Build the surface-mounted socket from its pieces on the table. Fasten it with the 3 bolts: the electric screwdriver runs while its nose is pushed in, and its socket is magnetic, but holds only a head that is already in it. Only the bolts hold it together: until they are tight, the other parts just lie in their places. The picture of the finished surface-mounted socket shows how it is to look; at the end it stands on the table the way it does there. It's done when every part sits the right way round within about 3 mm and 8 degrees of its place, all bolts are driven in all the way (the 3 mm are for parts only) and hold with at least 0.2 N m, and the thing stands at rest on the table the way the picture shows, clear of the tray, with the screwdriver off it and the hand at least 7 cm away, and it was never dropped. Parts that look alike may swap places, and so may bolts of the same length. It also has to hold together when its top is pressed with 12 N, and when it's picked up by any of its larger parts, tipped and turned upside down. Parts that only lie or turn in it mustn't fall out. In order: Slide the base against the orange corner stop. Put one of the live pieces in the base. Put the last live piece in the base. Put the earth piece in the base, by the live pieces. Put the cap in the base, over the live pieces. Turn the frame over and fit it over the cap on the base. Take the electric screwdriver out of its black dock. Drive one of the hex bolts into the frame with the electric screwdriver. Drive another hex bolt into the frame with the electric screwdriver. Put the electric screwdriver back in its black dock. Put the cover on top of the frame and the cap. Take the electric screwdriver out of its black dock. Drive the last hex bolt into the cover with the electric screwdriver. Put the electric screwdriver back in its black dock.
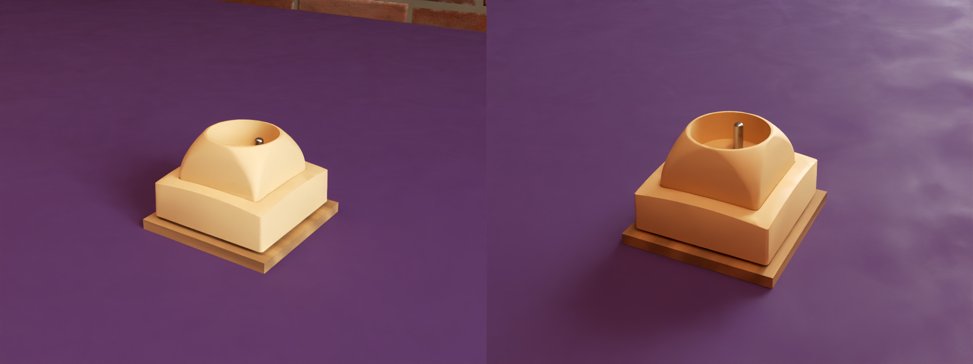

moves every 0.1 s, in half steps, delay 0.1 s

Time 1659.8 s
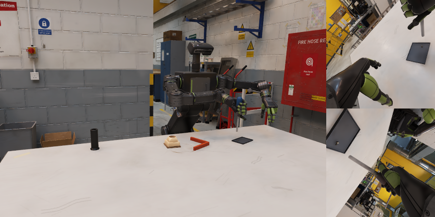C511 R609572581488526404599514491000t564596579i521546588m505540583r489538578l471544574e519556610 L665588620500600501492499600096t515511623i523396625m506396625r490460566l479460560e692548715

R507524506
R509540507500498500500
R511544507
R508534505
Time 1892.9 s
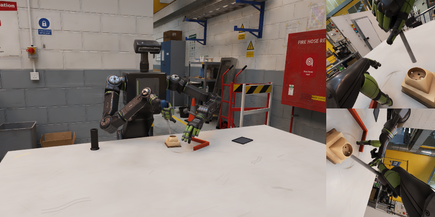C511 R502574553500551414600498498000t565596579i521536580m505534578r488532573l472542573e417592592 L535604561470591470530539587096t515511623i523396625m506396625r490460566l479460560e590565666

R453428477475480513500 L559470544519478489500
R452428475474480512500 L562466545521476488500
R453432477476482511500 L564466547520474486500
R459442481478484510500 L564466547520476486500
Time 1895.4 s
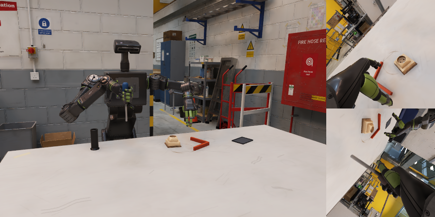C511 R445551552514525404597515518000t565596579i521536580m505534578r488532573l472542573e356578592 L529588595500600500490500600096t515511623i523396625m506396625r490460566l479460560e555549689

B466445500
B468448500
B471453499
B475460499
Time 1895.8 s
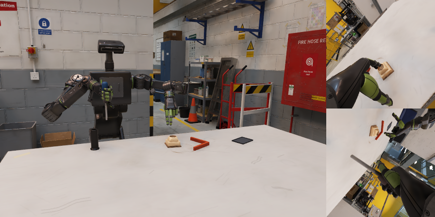C511 R418551557514525404597515518000t565596579i521536580m505534578r488532573l472542573e330578598 L502588599501600500490500600096t515511623i523396625m506396625r490460566l479460560e529550694

B480468500
B485476501
B491485500
hold
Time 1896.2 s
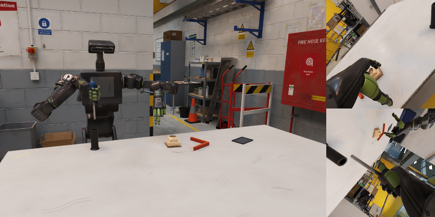C511 R405551560514525404597514518000t565596579i521536580m505534578r488532573l472542573e317578600 L489588602501600500490500600096t515511623i523396625m506396625r490460566l479460560e516550697

hold
hold
hold
hold
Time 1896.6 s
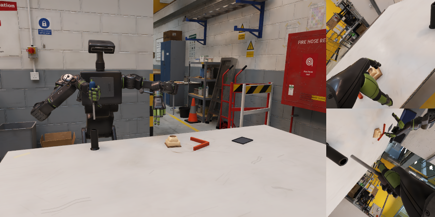C511 R406551559514525404597515518000t565596579i521536580m505534578r488532573l472542573e317578600 L490589602500600500490500600096t515511623i523396625m506396625r490460566l479460560e516550697

hold
hold
hold
hold
hold
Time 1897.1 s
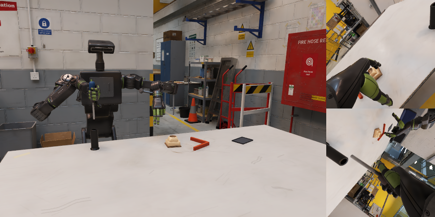C511 R406551560514525404597515518000t565596579i521536580m505534578r488532573l472542573e317578600 L490588602500600500491500600096t515511623i523396625m506396625r490460566l479460560e516549697

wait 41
R500500494
R501504485
R507508472
R509510460
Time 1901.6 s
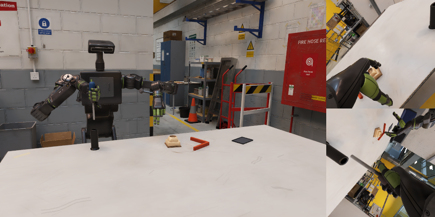C511 R406552557514525404597515518000t565596579i521536580m505534578r488532573l472542573e317578600 L490588602500600500491500600096t515511623i523396625m506396625r490460566l479460560e516549697

R511514455
R511516455
R508520463
R504522475
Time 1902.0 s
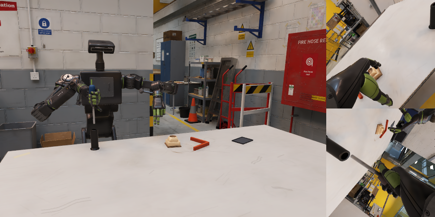C511 R409556547514525404597515518000t565596579i521536580m505534578r488532573l472542573e318578600 L490588602500600500491500600096t515511623i523396625m506396625r490460566l479460560e516549697

R501528487
R499532496
R498540501
R497544503
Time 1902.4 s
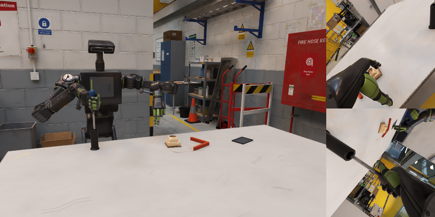C511 R410563544514525404597515518000t565596579i521536580m505534578r488532573l472542573e317582603 L490588602500600500491500600096t515511623i523396625m506396625r490460566l479460560e516549697

R500548504498500501500
R500550504
R502548506499500503500
R503542507498500505500
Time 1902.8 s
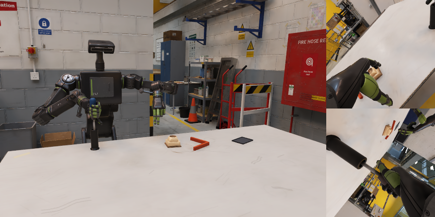C511 R410574545514524404597515518000t565596579i521536580m505534578r488532573l472542573e315587607 L490588602500600500490500600096t515511623i523396625m506396625r490460566l479460560e516549697

R503530507498498505500
R500520506497500503500
hold
R499500503
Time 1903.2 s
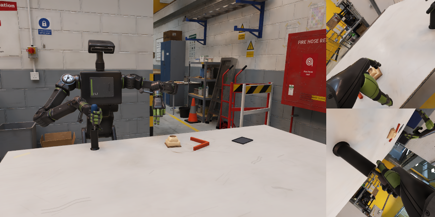C511 R411581546513522403597519517000t565596579i521536580m505534578r488532573l472542573e315590609 L490588602500600500490500600096t515511623i523396625m506396625r490460566l479460560e516549697

R498496501
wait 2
R499500503
R498504501
R498508501
